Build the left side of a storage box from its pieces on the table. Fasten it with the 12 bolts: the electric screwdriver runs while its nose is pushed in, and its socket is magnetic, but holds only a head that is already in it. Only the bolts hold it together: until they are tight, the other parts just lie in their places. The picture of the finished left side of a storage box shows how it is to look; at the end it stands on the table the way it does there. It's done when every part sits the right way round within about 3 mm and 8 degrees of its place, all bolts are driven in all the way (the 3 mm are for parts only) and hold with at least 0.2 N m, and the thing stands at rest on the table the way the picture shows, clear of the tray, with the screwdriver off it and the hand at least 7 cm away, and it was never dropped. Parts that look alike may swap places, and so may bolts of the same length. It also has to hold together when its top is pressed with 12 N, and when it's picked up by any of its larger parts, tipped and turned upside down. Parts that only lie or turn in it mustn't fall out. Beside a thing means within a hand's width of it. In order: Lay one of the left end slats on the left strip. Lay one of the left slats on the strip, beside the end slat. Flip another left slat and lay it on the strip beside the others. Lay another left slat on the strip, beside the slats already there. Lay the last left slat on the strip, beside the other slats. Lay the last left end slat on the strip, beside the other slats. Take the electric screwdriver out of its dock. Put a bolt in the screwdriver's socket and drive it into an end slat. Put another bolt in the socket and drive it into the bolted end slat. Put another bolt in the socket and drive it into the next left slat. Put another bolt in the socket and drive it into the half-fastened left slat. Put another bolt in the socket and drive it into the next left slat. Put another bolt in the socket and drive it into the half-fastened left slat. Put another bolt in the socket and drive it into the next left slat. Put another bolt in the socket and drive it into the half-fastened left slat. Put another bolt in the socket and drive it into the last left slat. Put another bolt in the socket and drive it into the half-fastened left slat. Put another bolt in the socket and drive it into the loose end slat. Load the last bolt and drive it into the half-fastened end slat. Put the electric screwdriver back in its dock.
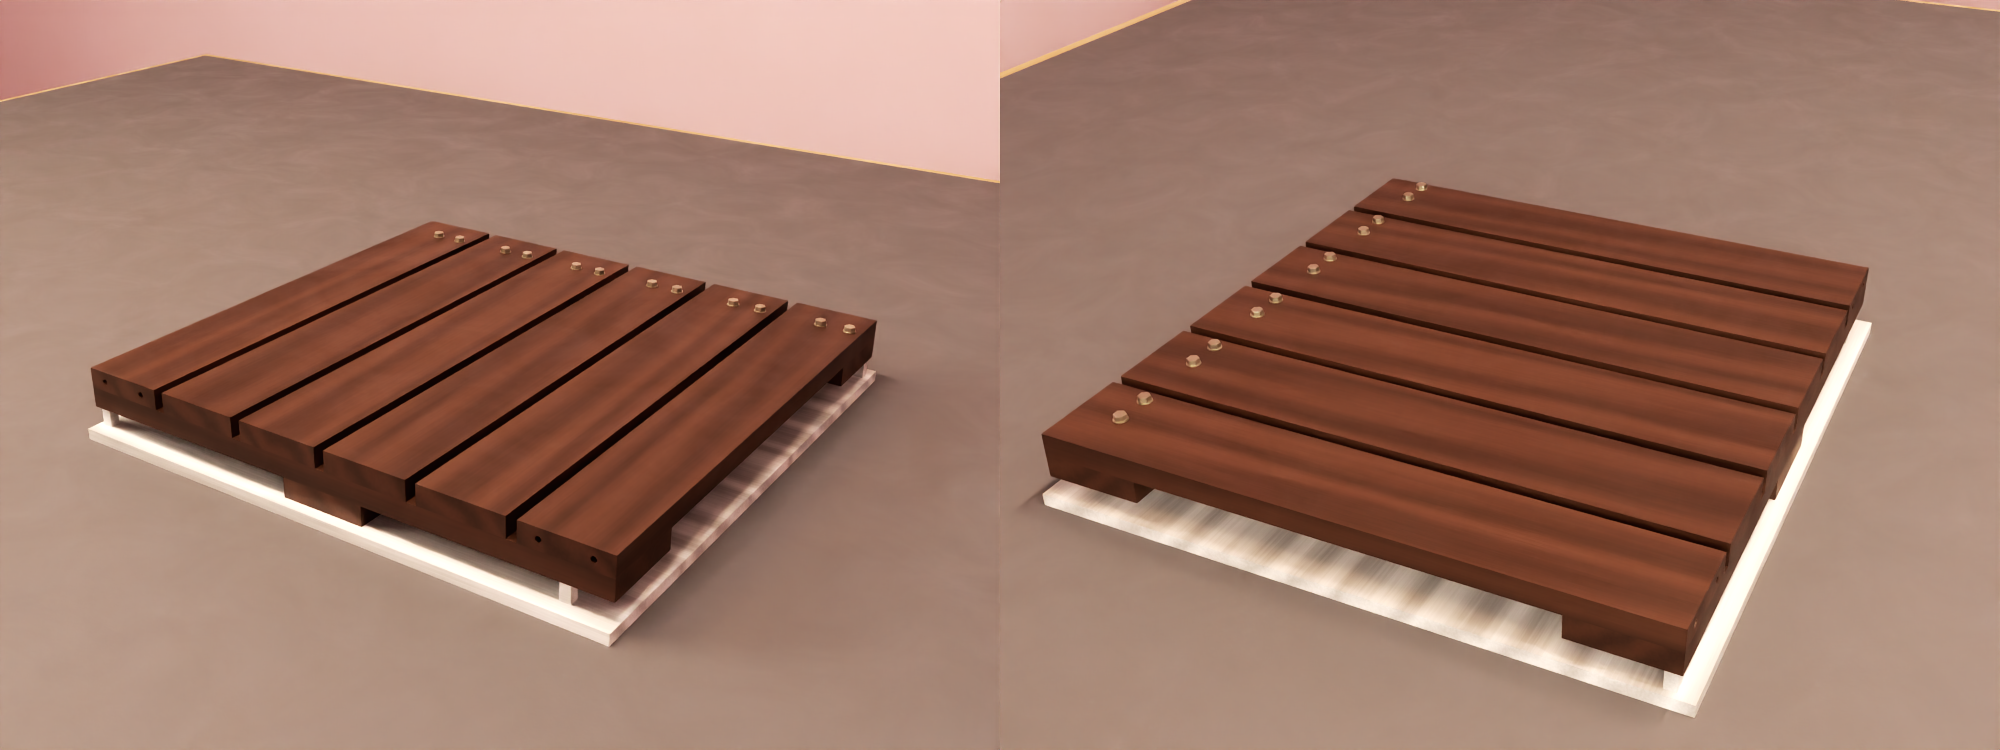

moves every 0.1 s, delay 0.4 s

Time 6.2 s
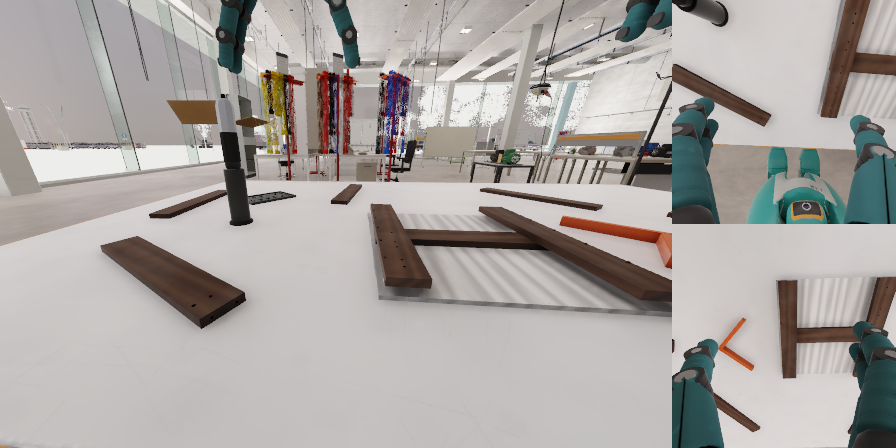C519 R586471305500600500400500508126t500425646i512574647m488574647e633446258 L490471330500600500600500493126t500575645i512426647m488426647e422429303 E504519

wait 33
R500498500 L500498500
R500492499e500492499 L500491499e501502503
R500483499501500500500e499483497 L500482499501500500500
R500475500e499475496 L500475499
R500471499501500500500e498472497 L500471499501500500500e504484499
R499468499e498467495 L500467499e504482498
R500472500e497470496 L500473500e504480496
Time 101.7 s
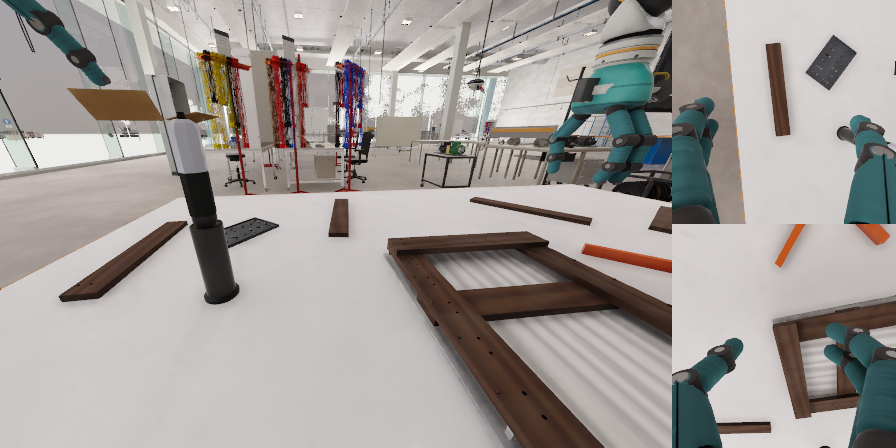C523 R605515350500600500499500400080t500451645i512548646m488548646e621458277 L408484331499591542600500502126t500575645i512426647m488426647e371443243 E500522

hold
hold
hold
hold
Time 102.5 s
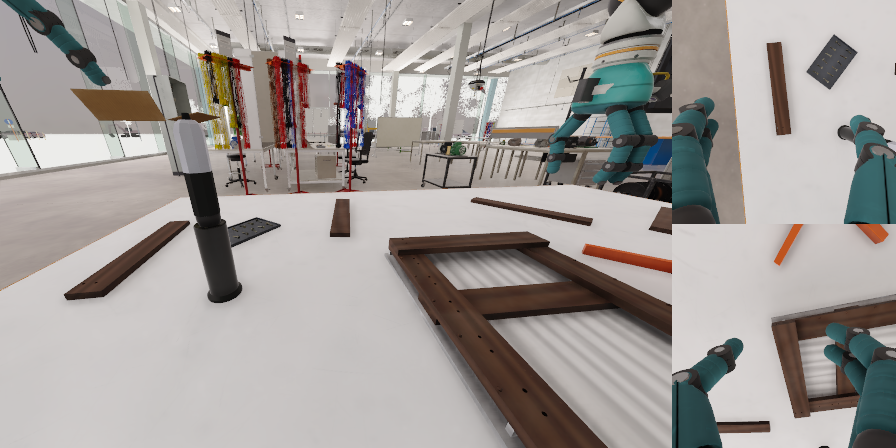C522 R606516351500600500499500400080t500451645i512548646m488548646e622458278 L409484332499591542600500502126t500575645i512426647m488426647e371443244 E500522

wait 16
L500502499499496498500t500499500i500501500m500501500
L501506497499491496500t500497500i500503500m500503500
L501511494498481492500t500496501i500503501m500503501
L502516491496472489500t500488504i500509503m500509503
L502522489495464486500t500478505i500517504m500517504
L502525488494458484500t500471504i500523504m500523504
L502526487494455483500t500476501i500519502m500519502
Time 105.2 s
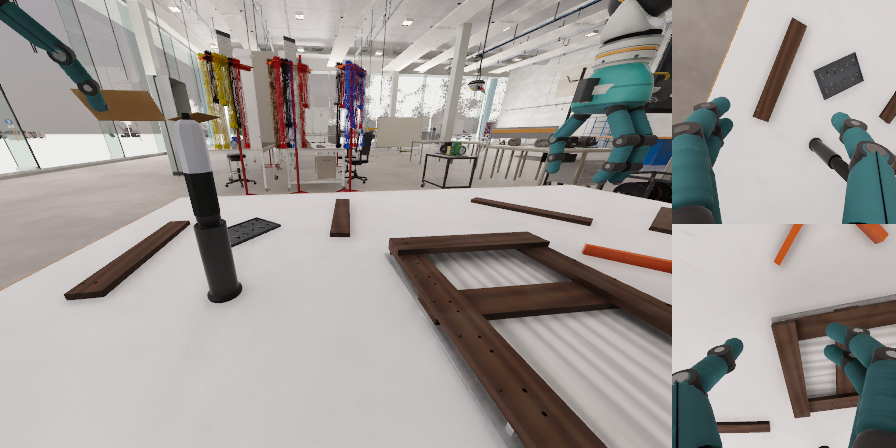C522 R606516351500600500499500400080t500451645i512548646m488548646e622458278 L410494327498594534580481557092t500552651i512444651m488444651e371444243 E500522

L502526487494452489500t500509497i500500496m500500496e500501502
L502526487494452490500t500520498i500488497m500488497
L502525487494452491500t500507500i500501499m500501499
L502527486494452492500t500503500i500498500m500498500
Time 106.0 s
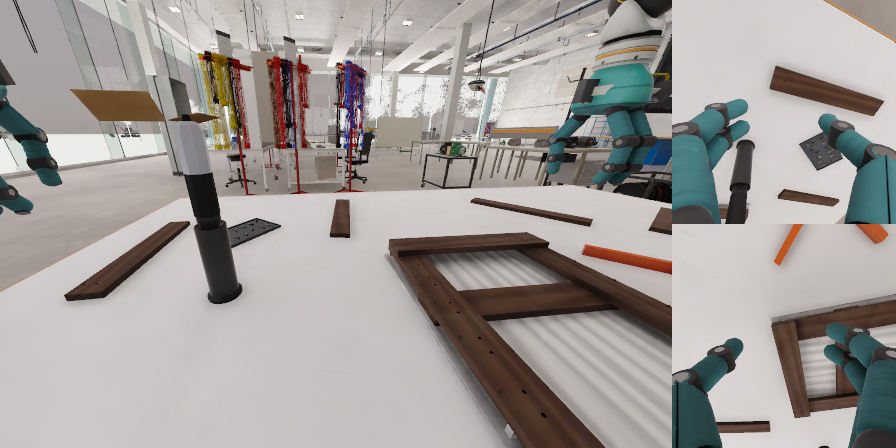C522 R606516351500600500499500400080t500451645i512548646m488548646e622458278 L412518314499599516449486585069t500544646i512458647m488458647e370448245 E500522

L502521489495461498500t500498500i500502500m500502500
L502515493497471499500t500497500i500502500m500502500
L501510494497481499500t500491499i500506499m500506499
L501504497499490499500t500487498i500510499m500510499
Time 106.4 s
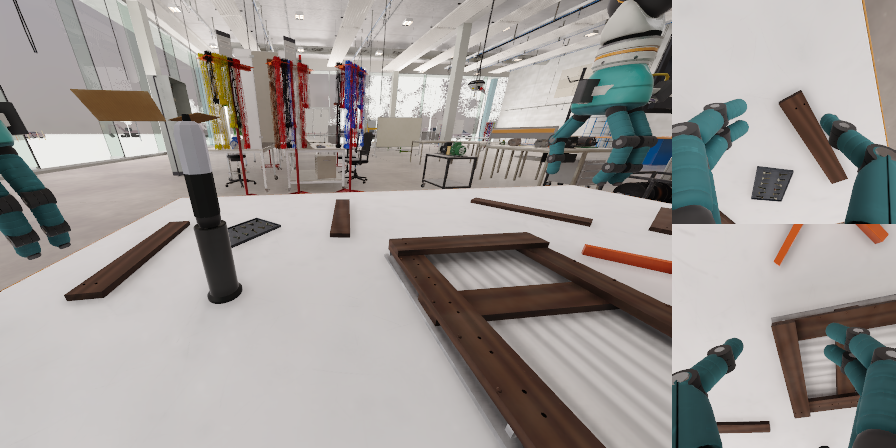C522 R606516351500600500499500400080t500451645i512548646m488548646e622458278 L413529308499600507405497530071t500545646i512457647m488457647e370451247 E500522

Lt500502500i500499500m500499500
Lt500506501
L500500500
Lt500503500i500498500m500498500
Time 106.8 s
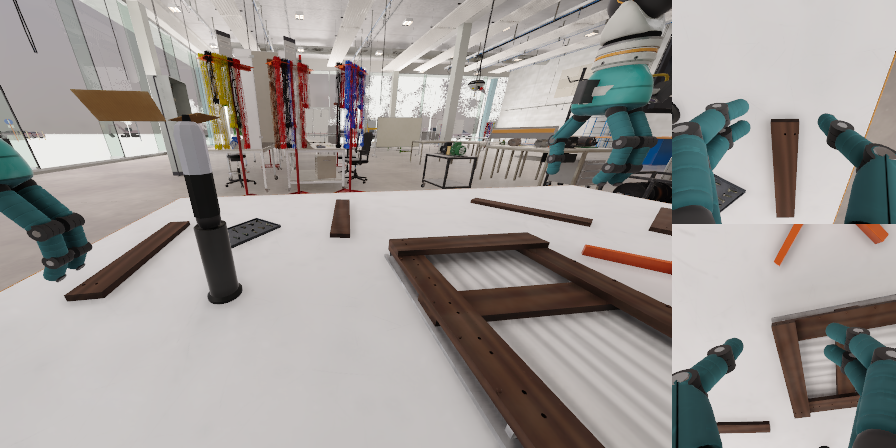C522 R606516351500600500499500400080t500451645i512548646m488548646e622458278 L414536304500600500401500486064t500541645i512460647m488460647e371452249 E500522

hold
hold
hold
hold
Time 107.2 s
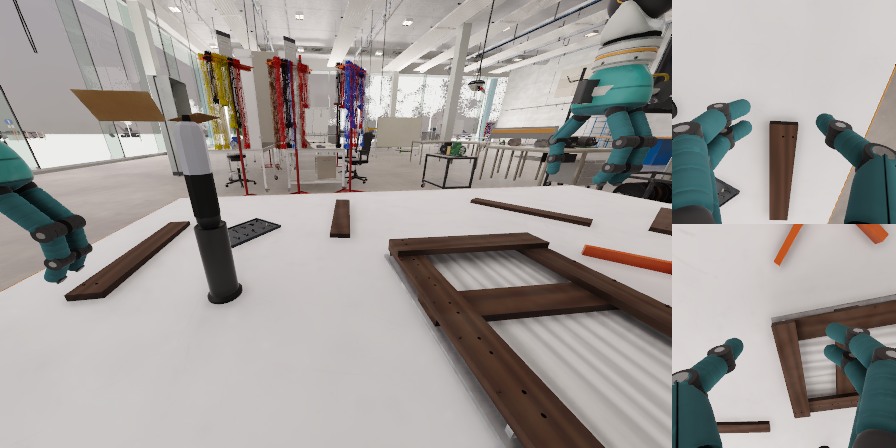C522 R606516351500600500499500400080t500451645i512548646m488548646e622458278 L414537304500600501401500483065t500542646i512459647m488459647e371452248 E500522

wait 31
L499501504
L498502509
L497503517
L496504526
L495506533
L495508538
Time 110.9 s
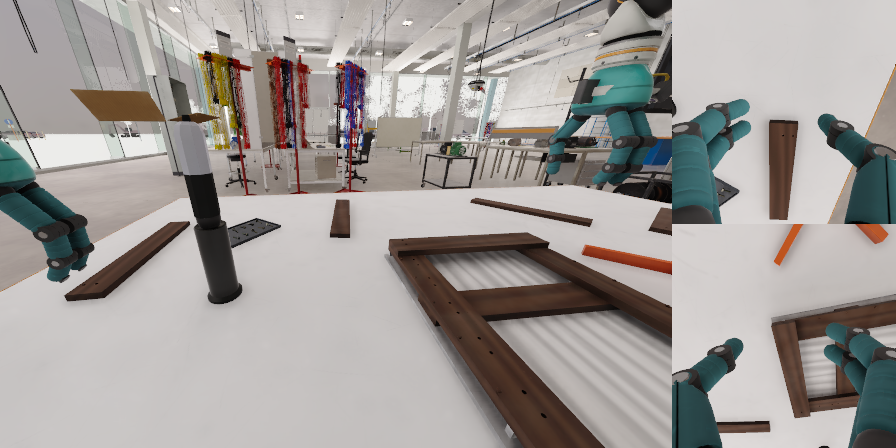C522 R606516351500600500499500400080t500451645i512548646m488548646e622458278 L414537305500600501401500483066t500542645i512459647m488459647e371453249 E500522

L494508541500500500500e514509528
L493508542t500499500i500501500m500501500
L493507543
L493507542
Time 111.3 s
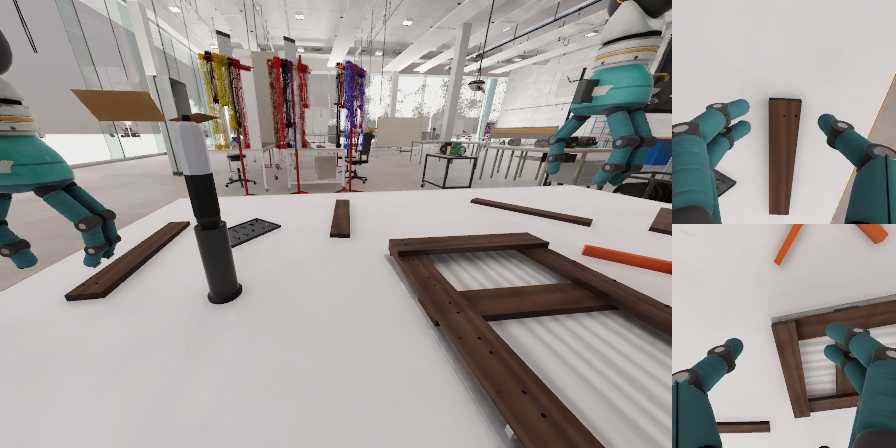C522 R606516351500600500499500400080t500451645i512548646m488548646e622458278 L412539317501600500401501483066t500542645i512459647m488459647e373456256 E500522

L493509541501500500500
L493509540
L493510535
L494513528501500500500
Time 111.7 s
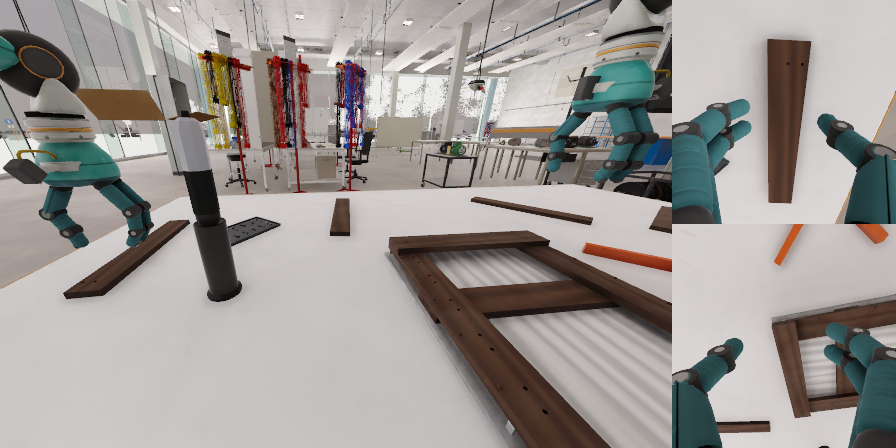C522 R606515351500600500499500400080t500451645i512548646m488548646e622457278 L408541336501600500401501483065t500542645i512460647m488460647e380460268 E500522

L496515519
L498515510
L499514504
L500512502
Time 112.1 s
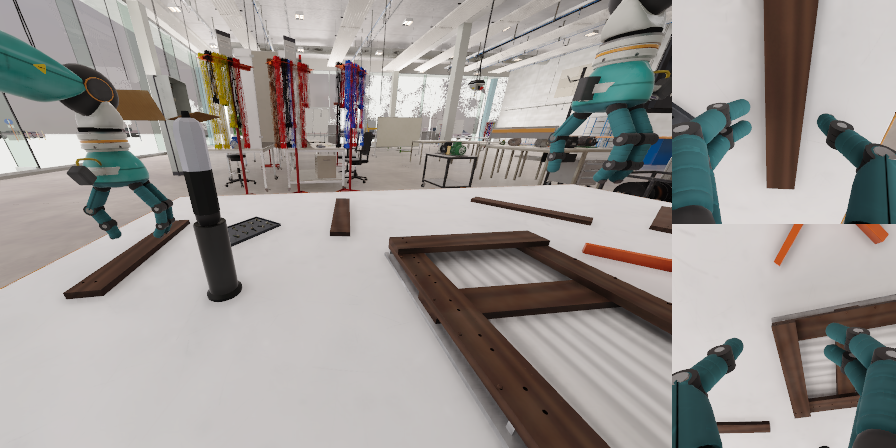C522 R606515351500600500499500400080t500451645i512548646m488548646e622457278 L405546351501600500401501483065t500542645i512460647m488460647e389467280 E500522

L500508500
L500504499500500500500
hold
hold
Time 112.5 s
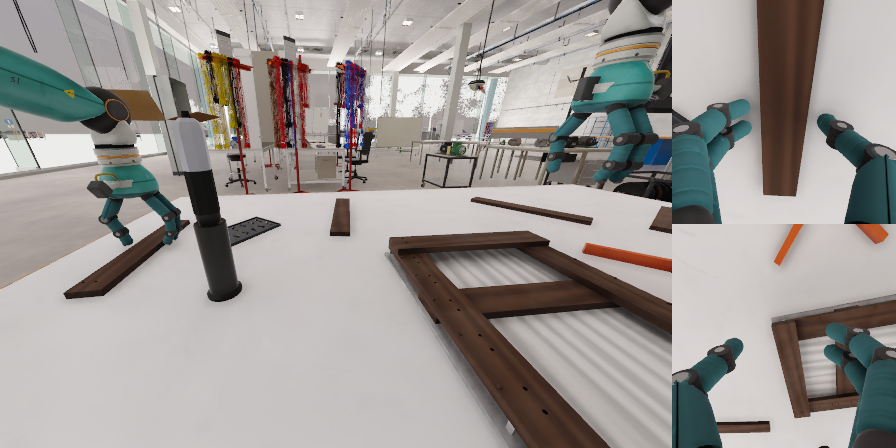C522 R606515351500600500499500400080t500451645i512548646m488548646e622457278 L404552356502600500401502483065t500542645i512460647m488460647e394472284 E500522

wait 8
Lt500496500i500503500m500503500
Lt500492500i500506500m500506500
Lt500490499i500507499m500507499
Lt500489499i500508499m500508499
Lt500483497i500513498m500512498
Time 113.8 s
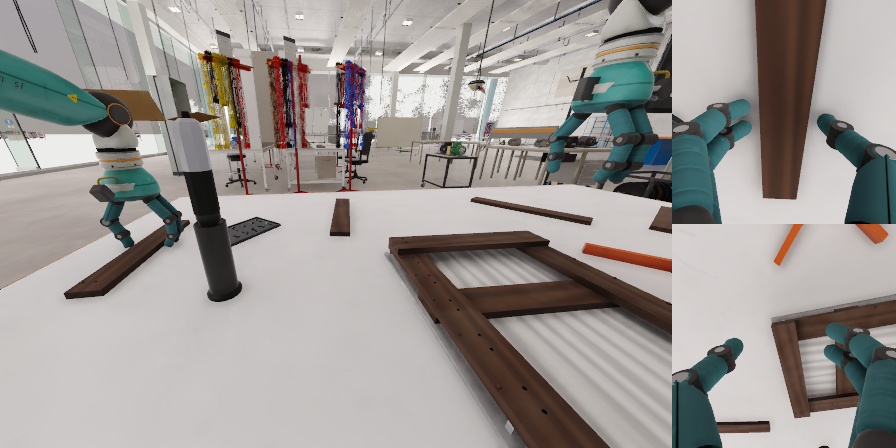C522 R606515351500600500499500400080t500451645i512548646m488548646e622457278 L404553356501600501401501483065t500542645i512460647m488460647e395473285 E500522

Lt500483497i500512498m500512498
Lt500478493i500517496m500517496
Lt500480494i500514497m500514497
Lt500474491i500519495m500519495
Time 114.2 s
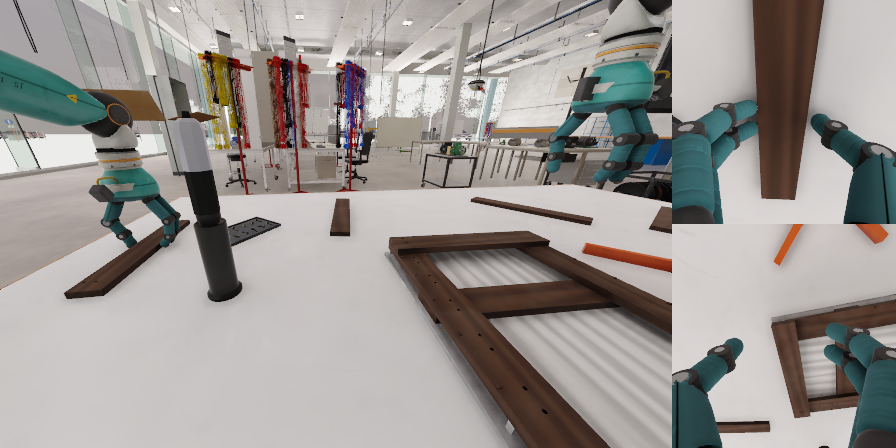C522 R606515351500600500499500400080t500451645i512548646m488548646e622457278 L404553356501600501402501483049t500534645i512467646m488468646e395473285 E500522

Lt500473490i500520494m500520494
Lt500470488i500524493m500524493
L501502500
L501500500
L502496500
L502488499
L500480499
L499473500
L501469500
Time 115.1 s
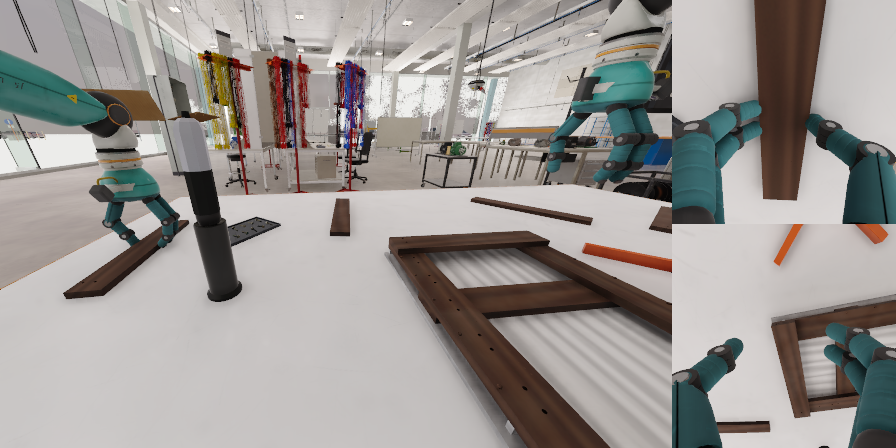C522 R606515351500600500499500400080t500451645i512548646m488548646e622457278 L404553356501600500401501483041t500529644i512471646m488472646e395473285 E500522

L500468500
L499470500
L500477500
L500485500e501490500
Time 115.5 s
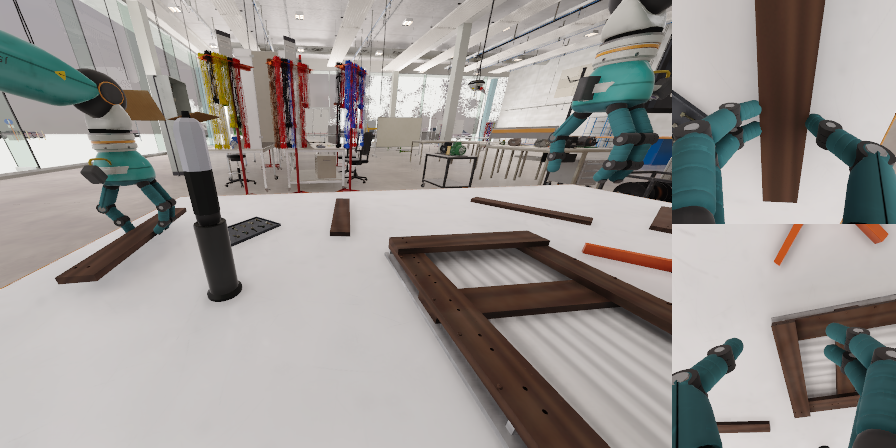C522 R606515351500600500499500400080t500451645i512548646m488548646e622457278 L405544356502600501401502483041t500529644i512471646m488472646e393469283 E500522

L501493500t500470489
hold
hold
hold
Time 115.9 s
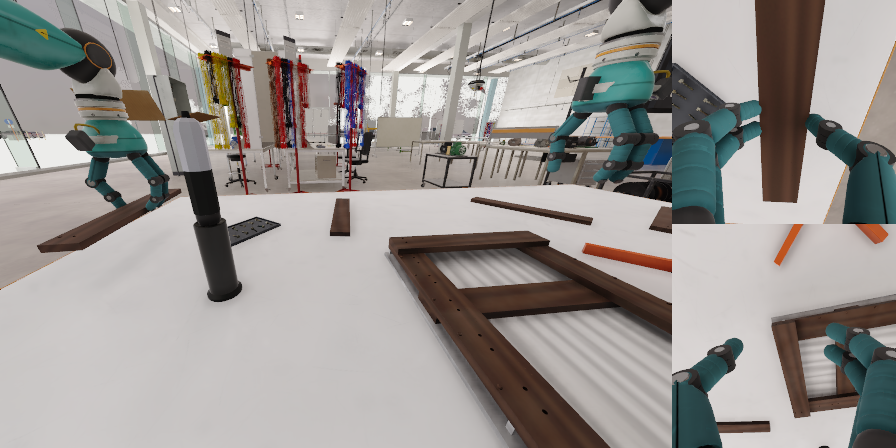C522 R606515351500600500499500400080t500451645i512548646m488548646e622457278 L405532355502600501402502483041t500529644i512471646m488472646e392463282 E500522

hold
hold
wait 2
L500496500
L500490500
